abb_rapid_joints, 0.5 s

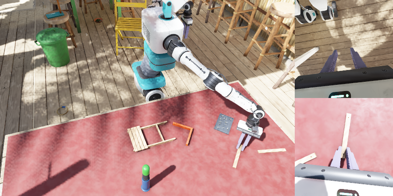R joints 75 74 -111 42 96 -68 -73, 297 -769 16, -23 -22 -95, -70 71 0, 17. L joints 63 64 -57 124 85 -103 57, 371 280 169, 0 0 -100, -1 100 0, 49. Torso joints 357. Base. Camera -470 -1289 1186, 22 66 -72, 95 -30 1
T_ROB_R: MoveAbsJ [74.9,73.9,-111.3,42.1,95.8,-67.8,-73.2], vmax, fine, tool0;
T_ROB_R: g_MoveTo 17.3;
T_ROB_L: MoveAbsJ [62.8,63.7,-57.0,123.8,84.6,-103.2,56.6], vmax, fine, tool0;
T_ROB_L: g_MoveTo 49.2;
Set_torso [356.5];
Set_base [0.0,0.0,0.0];

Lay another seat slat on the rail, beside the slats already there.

T_ROB_R: MoveAbsJ [75.6,69.7,-110.2,41.4,94.3,-69.9,-69.6], vmax, fine, tool0;
T_ROB_R: g_MoveTo 0.2;
